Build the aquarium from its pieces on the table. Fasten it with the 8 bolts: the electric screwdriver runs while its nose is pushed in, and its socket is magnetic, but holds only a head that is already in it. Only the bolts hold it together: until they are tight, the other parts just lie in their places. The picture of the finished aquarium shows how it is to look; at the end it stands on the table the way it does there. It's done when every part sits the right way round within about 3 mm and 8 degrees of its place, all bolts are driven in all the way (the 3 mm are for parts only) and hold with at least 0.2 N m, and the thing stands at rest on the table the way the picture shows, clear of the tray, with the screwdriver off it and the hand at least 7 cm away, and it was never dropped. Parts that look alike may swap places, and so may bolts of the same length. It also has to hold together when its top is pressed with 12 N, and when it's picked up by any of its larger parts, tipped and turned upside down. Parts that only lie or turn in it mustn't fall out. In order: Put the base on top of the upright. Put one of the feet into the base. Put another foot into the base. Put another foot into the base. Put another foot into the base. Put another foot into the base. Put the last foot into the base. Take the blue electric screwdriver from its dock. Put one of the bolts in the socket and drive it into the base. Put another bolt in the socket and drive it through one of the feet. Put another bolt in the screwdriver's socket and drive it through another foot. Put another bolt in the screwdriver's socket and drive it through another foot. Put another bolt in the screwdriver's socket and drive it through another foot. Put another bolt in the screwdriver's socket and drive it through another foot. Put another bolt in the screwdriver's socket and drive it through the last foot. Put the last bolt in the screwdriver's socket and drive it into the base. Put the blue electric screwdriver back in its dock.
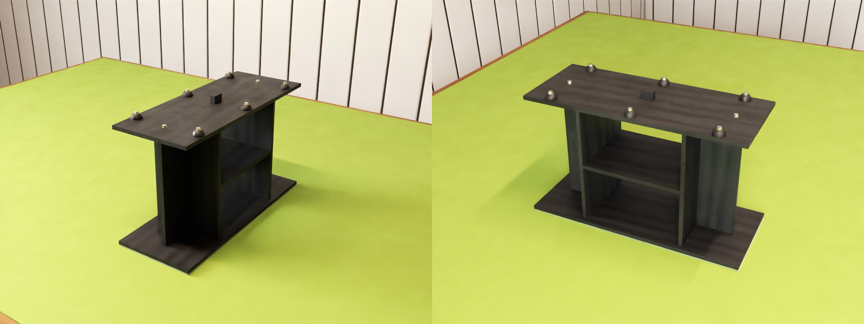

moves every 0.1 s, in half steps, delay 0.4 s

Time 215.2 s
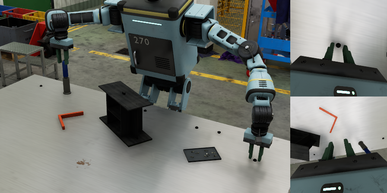C525 R400671711500600500414500551034e381634784 L622740602500600500414500551028e621641665

L500504500
L500506500
L500506500
L500500500
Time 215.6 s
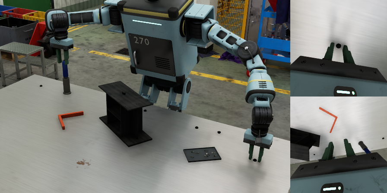C525 R400671711500600500414500551034e381634784 L622741602500600500414500551028e620642665

hold
hold
hold
hold
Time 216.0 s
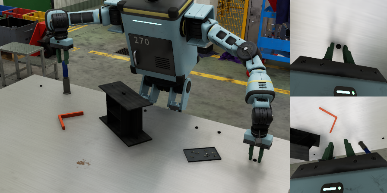C525 R400671711500600500414500551034e381634784 L622742602500600500414500551028e620642665

L500500500500500500497
hold
L500500500500500500497
hold
L500500500500500500497
hold
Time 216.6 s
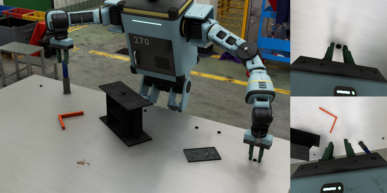C525 R400671711500600500414500551034e381634784 L622742602500600500414500551025e620642665

L500500500500500500497
hold
L500500500500500500497
hold
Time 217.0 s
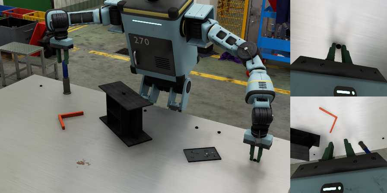C525 R400671711500600500414500551034e381634784 L622742602500600500414500551019e620642665

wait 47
L500498500
L500480500
L496456501
L475434507
L448426515
L425432521
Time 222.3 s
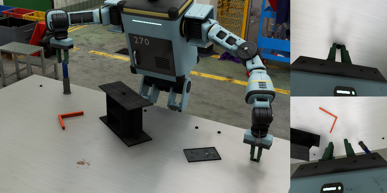C525 R400671711500600500414500551034e381634784 L622741602500600500414500551016e621641665

L413448524
L405454525
L404454527e498482498
L404454527
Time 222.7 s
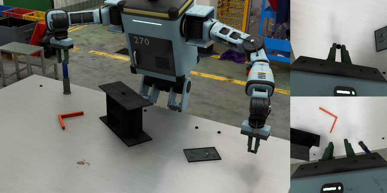C525 R400670711500600500414500551034e381634784 L614727604500600500414500551016e628633670

L401452526
L404458527
L403452524
L403458526e468480474
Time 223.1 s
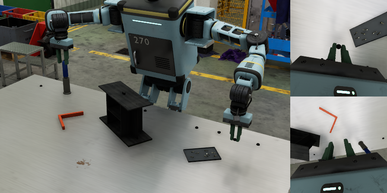C525 R400670711500600500414500550034e381633784 L594716610500600500414501551016e628630671

L401462526
L401466526
L399472526
L397476527e440482463
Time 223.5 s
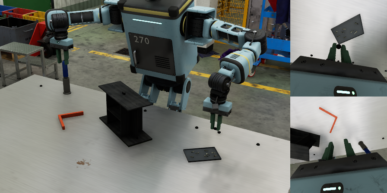C525 R400671711500600500414500550034e381633784 L573707615500600500414501551016e623627666

L399478526
L397476527
L395474527
L397478527e419482473
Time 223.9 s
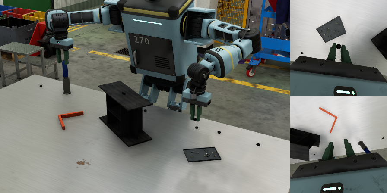C525 R400670711500600500414500551034e381634784 L551700621501600500414501551016e612623659

L395476525
L395474525
L398478529
L397476527e409486492
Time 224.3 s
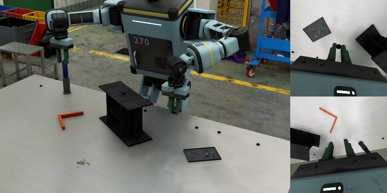C525 R400670711500600500414500551034e381634784 L529695627501600500414501551016e596620652

L397476527
L395480527
L397486527e404496507
L426504519
